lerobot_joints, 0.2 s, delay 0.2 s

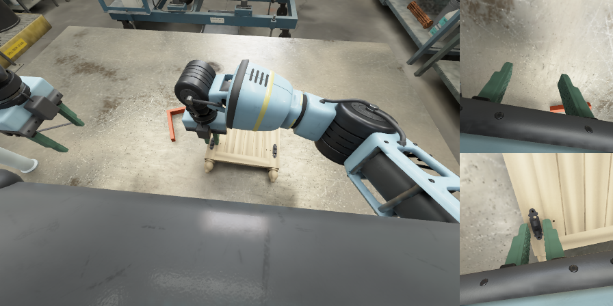R joints 101 -4 -82 80 -111 99 84, 458 88 809, 0 -5 -100, -5 -100 5, 20. L joints 109 87 -74 125 -88 95 128, 377 418 914, 0 1 -100, 100 0 0, 66. Torso joints 367. Base. Head 5 63. Camera 192 6 1248, 46 4 -89, 10 -100 0
{"right_j1.pos": 101.0, "right_j2.pos": -3.7, "right_j3.pos": -81.5, "right_j4.pos": 80.5, "right_j5.pos": -111.0, "right_j6.pos": 98.9, "right_j7.pos": 84.5, "right_grip.pos": 18, "left_j1.pos": 108.9, "left_j2.pos": 86.6, "left_j3.pos": -74.0, "left_j4.pos": 124.7, "left_j5.pos": -87.8, "left_j6.pos": 94.6, "left_j7.pos": 127.8, "left_grip.pos": 60, "t1.pos": 367.0, "forward.pos": 0.0, "left.pos": 0.0, "turn_left.pos": 0.0, "pan.pos": 5.5, "tilt.pos": 62.6}

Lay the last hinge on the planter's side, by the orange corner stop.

{"right_j1.pos": 103.7, "right_j2.pos": 0.6, "right_j3.pos": -81.1, "right_j4.pos": 87.2, "right_j5.pos": -107.4, "right_j6.pos": 100.5, "right_j7.pos": 83.1, "right_grip.pos": 24, "left_j1.pos": 108.6, "left_j2.pos": 86.5, "left_j3.pos": -74.3, "left_j4.pos": 124.7, "left_j5.pos": -88.0, "left_j6.pos": 94.3, "left_j7.pos": 127.8, "left_grip.pos": 60, "t1.pos": 369.3, "forward.pos": 0.0, "left.pos": 0.0, "turn_left.pos": 0.0, "pan.pos": 5.5, "tilt.pos": 62.6}
